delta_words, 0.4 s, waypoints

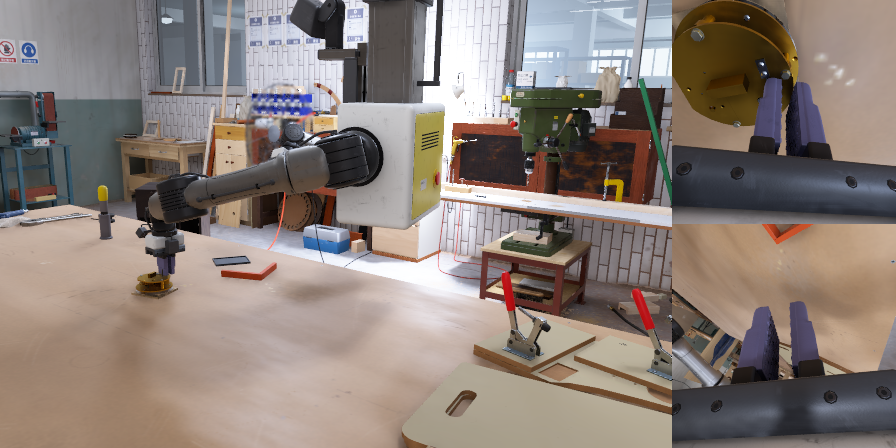R -178 292 1918, -17 80 -57, 62 54 57, 14. L -473 497 1591, 0 100 0, 70 0 71, 9. Base. Camera 557, 0 22 98, 100 -1 0

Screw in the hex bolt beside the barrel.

R right 0 L left 1 up 3 tipaway 0 open 1 B500500500
